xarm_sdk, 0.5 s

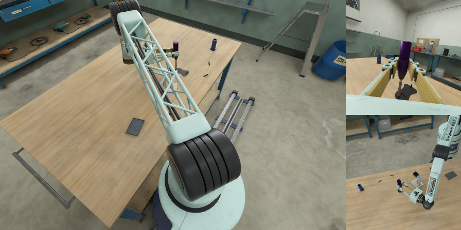R 561 -737 158, -76 -65 2, -65 76 0, 36. Base. Camera 19 149 825, 31 -49 -82, -84 -54 0
arm.set_servo_cartesian([560.7, -737.3, 157.7, 9.7, -88.9, 30.9])
arm.set_gripper_position(172)
base.move(0.0, 0.0, 0.0)

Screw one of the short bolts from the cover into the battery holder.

arm.set_servo_cartesian([560.8, -737.5, 151.4, 11.9, -89.0, 28.7])
arm.set_gripper_position(117)
base.move(0.1, -0.1, 0.0)
